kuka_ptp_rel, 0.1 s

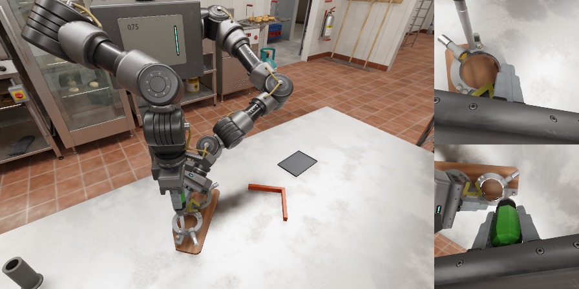R joints 104 -2 -128 65 -59 28 -90, 622 -72 196, 0 0 -100, 94 -33 0, 33. L joints 61 18 -97 91 -18 -25 -106, 547 -67 68, 38 -66 -64, -87 -50 0, 0. Torso joints 768. Base. Camera 1018 -119 642, -75 29 -59, 38 93 -2

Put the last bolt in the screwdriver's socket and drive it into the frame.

R: GRIP(1.2)
